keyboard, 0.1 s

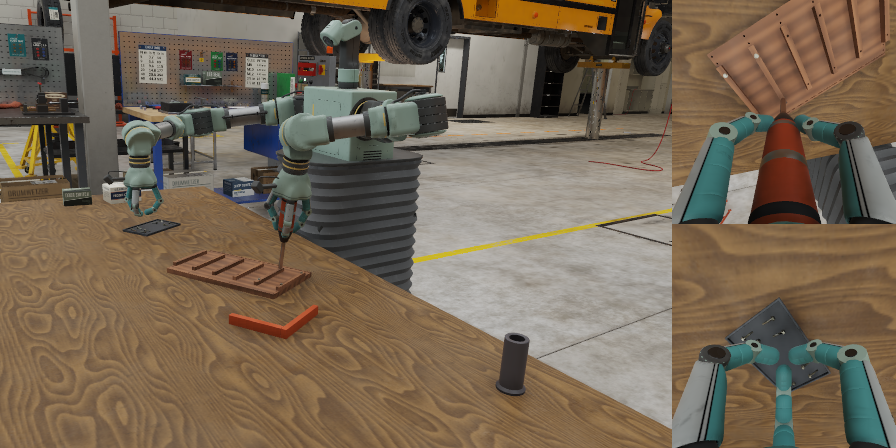R -570 457 1677, 0 100 0, 1 0 100, 13, tips 0 -15 132, 13 7 132, -13 7 132. L -104 373 1297, -13 97 19, -88 -21 42, 26, tips 0 21 145, 18 -10 145, -18 -10 145. Base. Camera 502, 1 27 96, 100 -4 0

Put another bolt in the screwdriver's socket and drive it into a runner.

R> x1 L> d2 f1 s3 i1 j1 x15
